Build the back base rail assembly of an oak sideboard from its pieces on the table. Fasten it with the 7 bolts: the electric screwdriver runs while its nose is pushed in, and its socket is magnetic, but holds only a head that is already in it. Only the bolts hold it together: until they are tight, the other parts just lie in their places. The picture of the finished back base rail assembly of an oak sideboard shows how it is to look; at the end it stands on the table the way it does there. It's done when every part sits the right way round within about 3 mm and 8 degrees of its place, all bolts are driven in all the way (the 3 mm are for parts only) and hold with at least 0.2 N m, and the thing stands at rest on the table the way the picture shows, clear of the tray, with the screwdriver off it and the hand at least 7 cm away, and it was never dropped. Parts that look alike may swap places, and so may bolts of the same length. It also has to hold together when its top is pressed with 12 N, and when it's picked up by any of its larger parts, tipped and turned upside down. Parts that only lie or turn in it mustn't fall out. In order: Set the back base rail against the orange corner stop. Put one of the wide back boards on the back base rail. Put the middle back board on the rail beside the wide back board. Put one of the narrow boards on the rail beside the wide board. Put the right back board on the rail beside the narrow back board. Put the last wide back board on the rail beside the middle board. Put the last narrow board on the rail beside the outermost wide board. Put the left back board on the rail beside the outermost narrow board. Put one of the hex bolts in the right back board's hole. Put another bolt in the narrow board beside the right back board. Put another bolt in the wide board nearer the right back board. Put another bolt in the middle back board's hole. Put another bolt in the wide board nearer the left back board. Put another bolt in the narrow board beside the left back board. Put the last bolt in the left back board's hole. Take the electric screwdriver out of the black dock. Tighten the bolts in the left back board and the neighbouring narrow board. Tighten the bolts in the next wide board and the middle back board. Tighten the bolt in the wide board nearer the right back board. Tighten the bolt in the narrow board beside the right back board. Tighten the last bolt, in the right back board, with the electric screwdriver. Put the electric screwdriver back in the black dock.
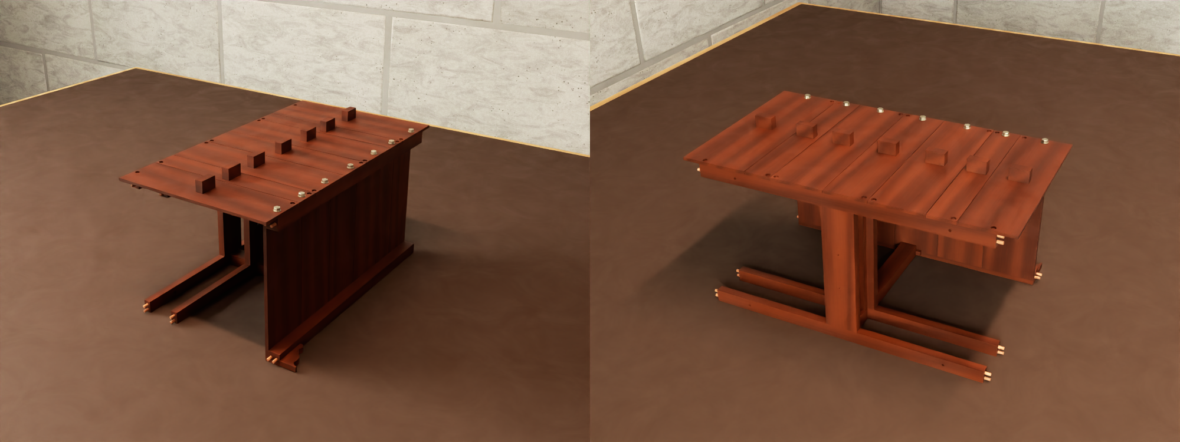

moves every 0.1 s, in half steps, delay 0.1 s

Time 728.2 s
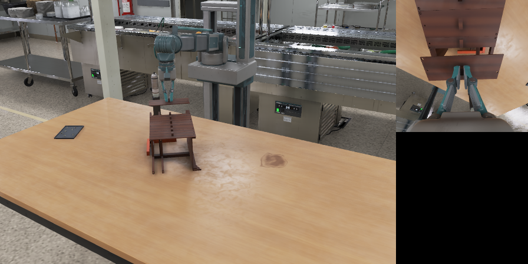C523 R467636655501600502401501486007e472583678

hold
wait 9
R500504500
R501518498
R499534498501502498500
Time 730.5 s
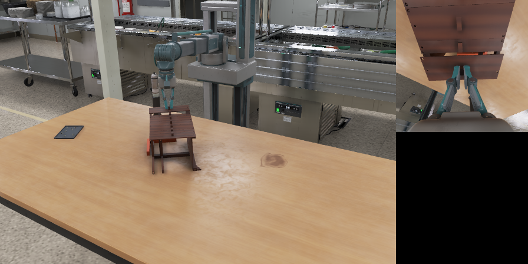C523 R466644655501600502401502486007e471591678

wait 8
R501502498
R501504498
R503508497499500502500
R503510497
R503510497499502502500
R502510499
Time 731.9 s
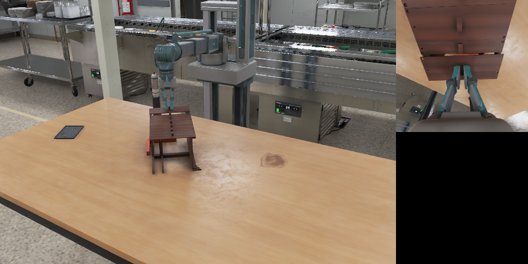C523 R467645654501600502401501486007e472592677

R501508498
R501508498
R501508498
R501508498
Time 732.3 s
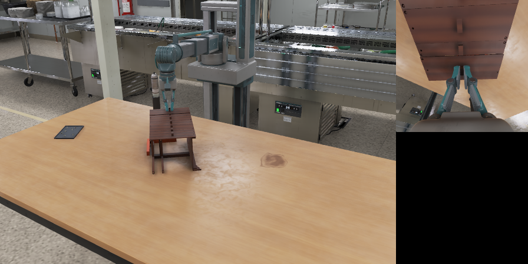C523 R467646654500600502401501487007e472593677

hold
R500506500
hold
hold
hold
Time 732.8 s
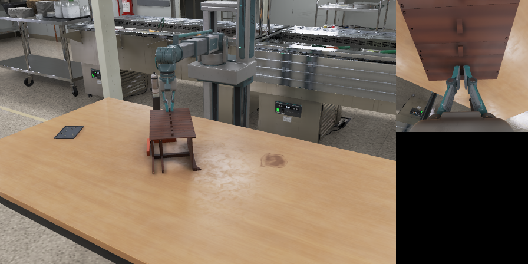C523 R467647654500600501401501487007e472593677

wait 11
R500504500502500501519
R500502500
R502500501
hold
hold
